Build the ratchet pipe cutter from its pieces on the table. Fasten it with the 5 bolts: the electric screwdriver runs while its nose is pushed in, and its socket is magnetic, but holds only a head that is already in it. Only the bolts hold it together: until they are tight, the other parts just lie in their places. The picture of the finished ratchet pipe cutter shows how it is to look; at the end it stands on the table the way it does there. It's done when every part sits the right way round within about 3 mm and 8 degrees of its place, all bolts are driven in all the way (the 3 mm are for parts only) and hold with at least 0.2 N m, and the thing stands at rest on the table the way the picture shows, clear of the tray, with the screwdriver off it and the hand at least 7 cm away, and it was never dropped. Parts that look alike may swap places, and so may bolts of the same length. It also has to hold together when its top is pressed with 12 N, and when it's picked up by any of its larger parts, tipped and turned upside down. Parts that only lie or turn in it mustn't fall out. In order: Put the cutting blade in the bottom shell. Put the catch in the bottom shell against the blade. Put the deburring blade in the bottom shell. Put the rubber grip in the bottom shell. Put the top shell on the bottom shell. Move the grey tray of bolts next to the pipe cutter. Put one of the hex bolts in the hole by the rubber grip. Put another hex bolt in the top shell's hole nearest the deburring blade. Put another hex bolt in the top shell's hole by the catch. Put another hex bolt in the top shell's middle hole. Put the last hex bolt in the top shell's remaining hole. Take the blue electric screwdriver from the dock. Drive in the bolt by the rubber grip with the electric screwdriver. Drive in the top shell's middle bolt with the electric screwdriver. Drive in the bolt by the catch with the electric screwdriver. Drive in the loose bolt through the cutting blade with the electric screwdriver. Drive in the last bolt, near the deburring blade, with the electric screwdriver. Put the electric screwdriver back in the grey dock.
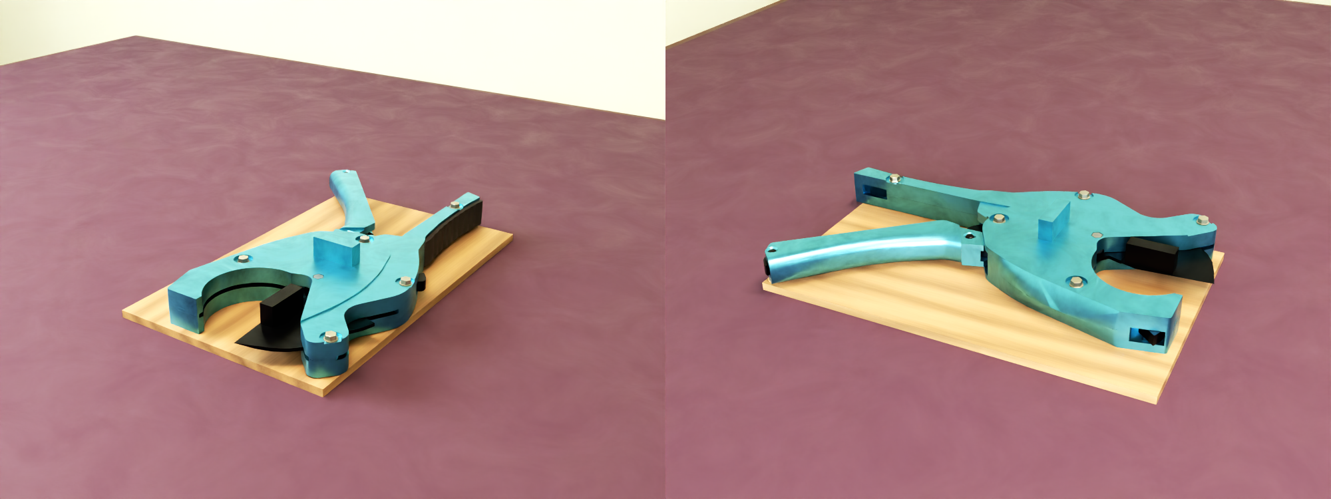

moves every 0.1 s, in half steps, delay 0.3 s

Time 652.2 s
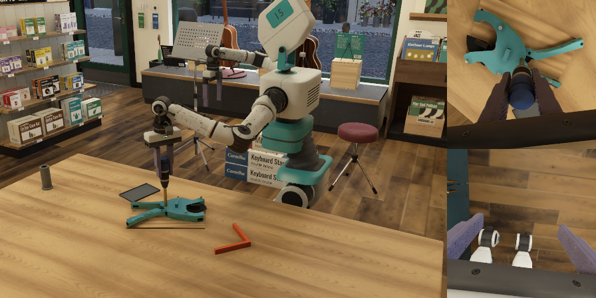C522 R488659798500600500548500588128e549608837 L447678617501600500416501446035e516637609

hold
L500514500
L498516499
hold
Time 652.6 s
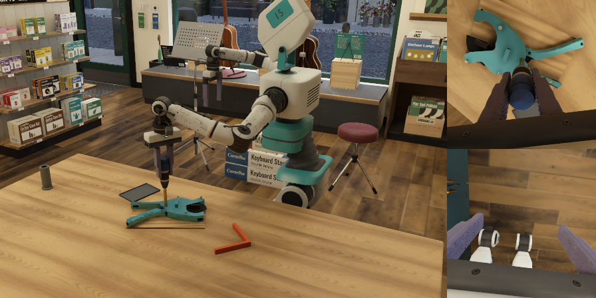C522 R488659798500600500548500588128e549608837 L447678617501600500416501446035e517637609

hold
hold
L501516498
hold
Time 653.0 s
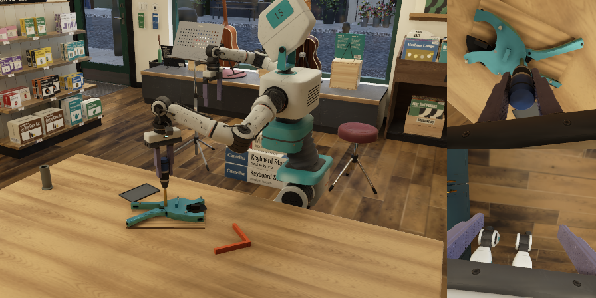C522 R488659798500600500548500588128e549608837 L447678617501600500416501445035e516637609

hold
hold
hold
Le492542512
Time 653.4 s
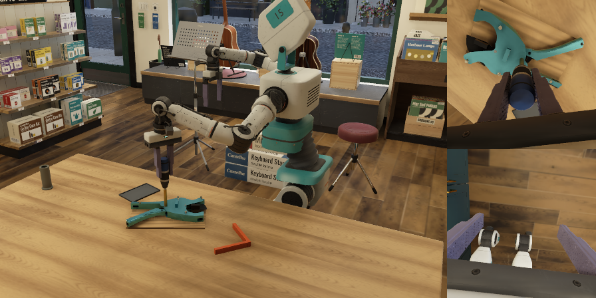C522 R488659798500600500548500588128e549608837 L447678617500600500416500446035e517637609

hold
L498516499
hold
hold
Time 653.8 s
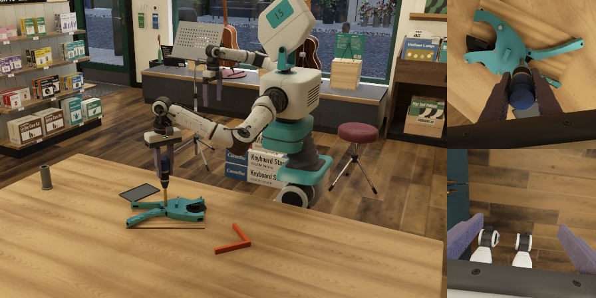C522 R488659798500600500548500588128e549608837 L447678617500600500416500445035e516640610

hold
hold
hold
hold
hold
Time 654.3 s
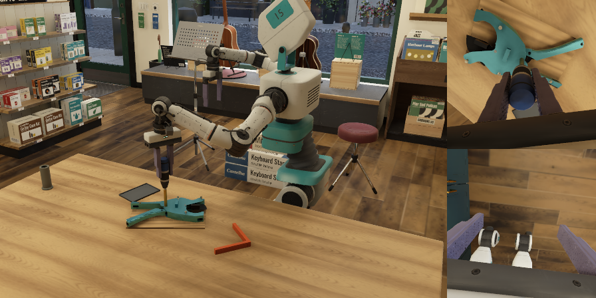C522 R488659798500600500548500588128e549608837 L447678617501600500416501446035e515641611

hold
hold
hold
hold
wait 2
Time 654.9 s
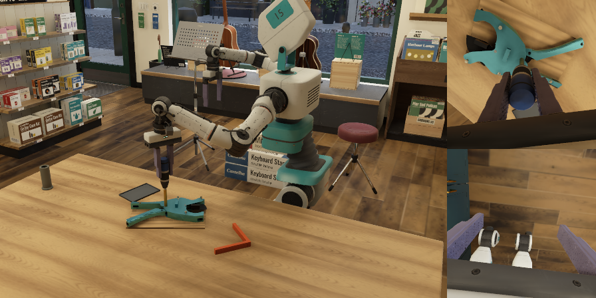C522 R488659798500600500548500588128e549608837 L447678617501600500416501446035e515641611

hold
hold
hold
hold
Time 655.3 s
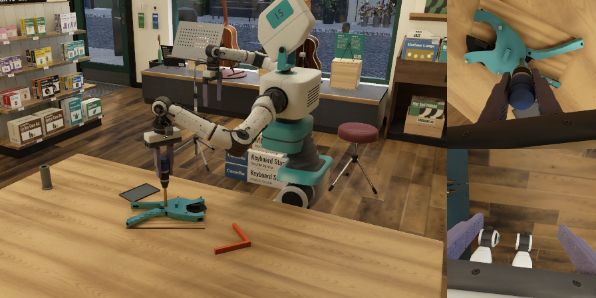C522 R488659798500600500548500588128e549608837 L447678617501600500416501446035e515641611

hold
hold
hold
hold
hold
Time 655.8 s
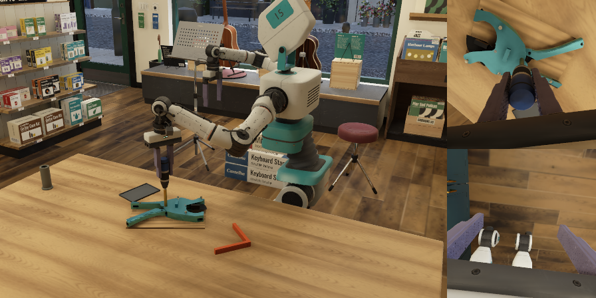C522 R488659798500600500548500588128e549608837 L447678617501600500416501446035e515641611

hold
hold
hold
hold
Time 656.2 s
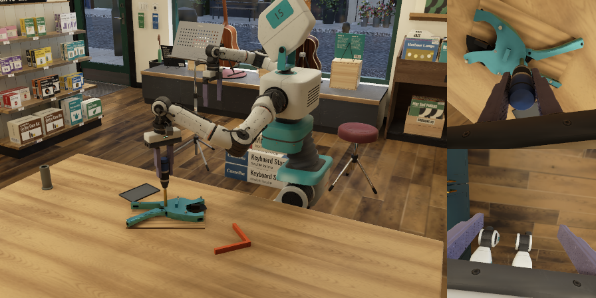C522 R488659798500600500548500588128e549608837 L447678617501600500416501446035e515641611

hold
hold
hold
hold
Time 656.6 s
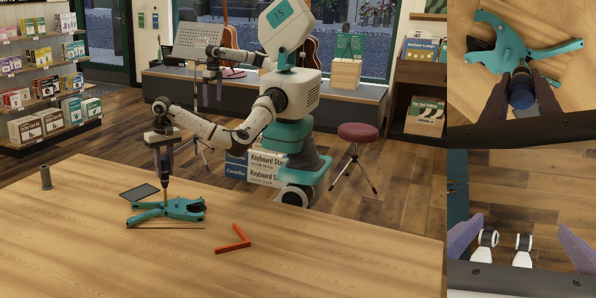C522 R488659798500600500548500588128e549608837 L447678617501600500416501446035e515641611

L499514497
L499510497
L498500499
L496486499e501482496
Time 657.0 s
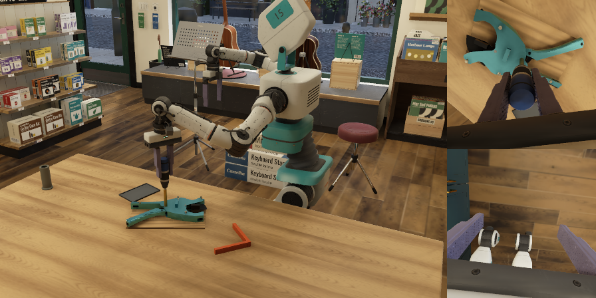C522 R488659798500600500548500588128e549608837 L447678617501600500416501446035e515641611

L490478493
L478468483
L459468470
L444480457
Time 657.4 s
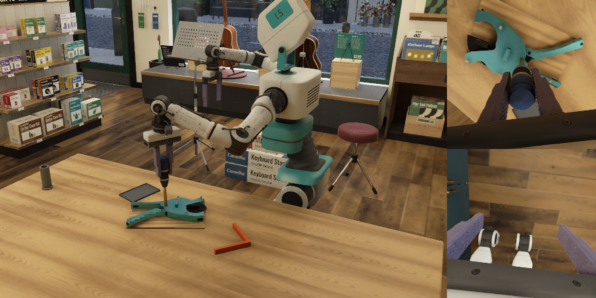C522 R488659798500600500548500588128e549608837 L447676616502600501416502445035e515640610

L432488451
L428494456
L429496467497502501500
L433498487
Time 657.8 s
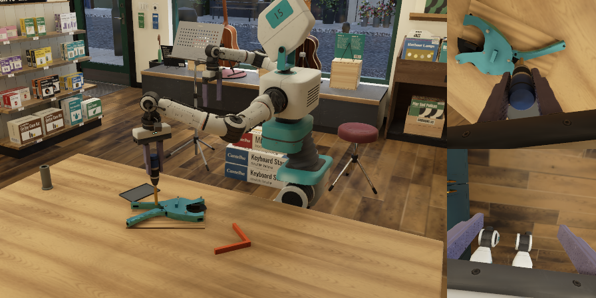C522 R488659798500600500548500588128e549608837 L437671609501600502416502446035e509629612

L436500503
L445502527
L456500559499502504500
L471496585
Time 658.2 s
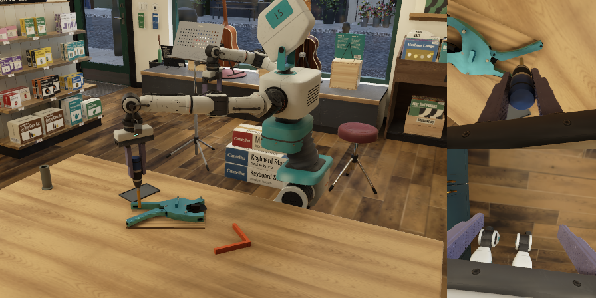C522 R488659798500600500548500588128e549608837 L423671604501600501416502446035e495611624

L489492599
L502494606
L509496604
L514498601
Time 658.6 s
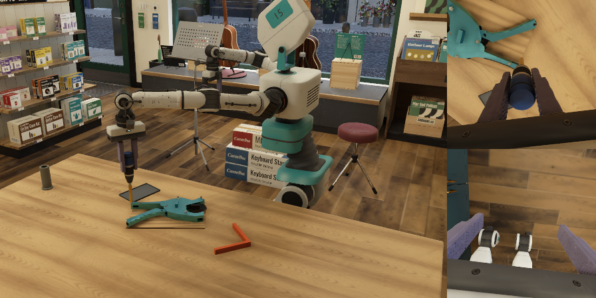C522 R488659798500600500548500588128e549608837 L414671618500600500415500447035e488609633

L519496598
L519496592
L516498581503502499500
L514500563
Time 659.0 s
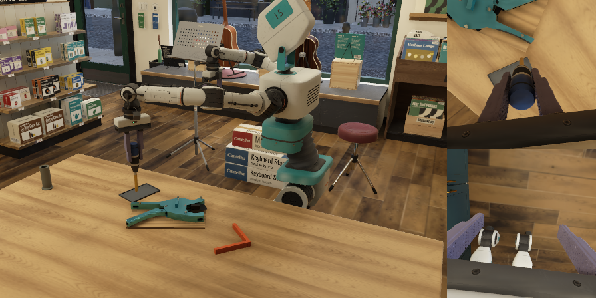C522 R488659798500600500548500588128e549608837 L416671640500600500415500447035e491606630

L509498543
L504496527
L501496511500500500500
hold
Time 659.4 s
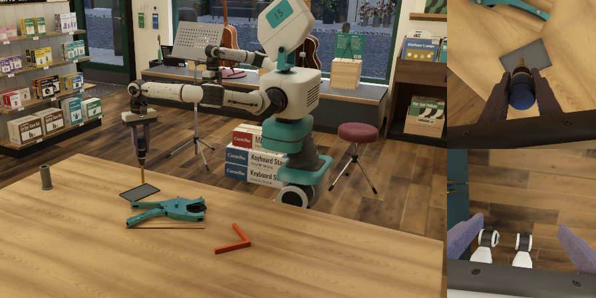C522 R488659798500600500548500588128e549608837 L419671656500600500415500448035e491604631

hold
hold
hold
hold
hold
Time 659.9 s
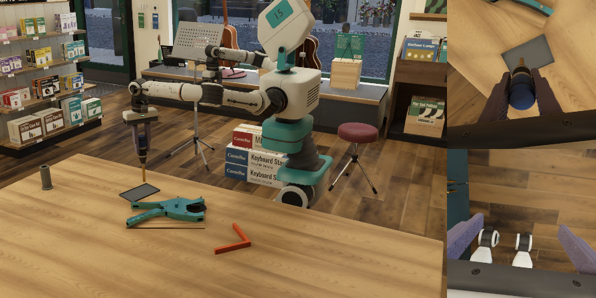C522 R488659798500600500548500588128e549608837 L420671658500600500415500447035e490603632

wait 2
B496500500
B484500501
R501498498 L503498497 B468500502
R504496495 L506496494 B455500503
R502496494 L507494492 B447500504
R499500496 B444500504
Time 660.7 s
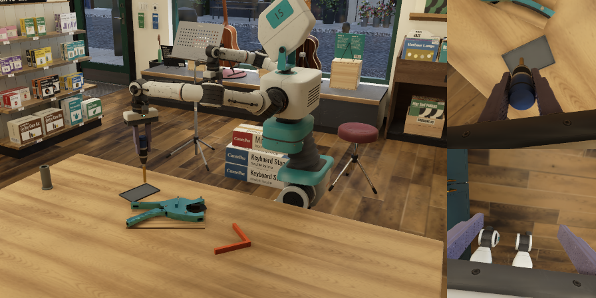C522 R489659797500600499548500588128e552608836 L421671657501600500415501447035e493603631

L501498498500498500500 B446500503
R502500501 L499498502 B453500502
L499498504 B464500502
R499502504 L498498506 B479500502
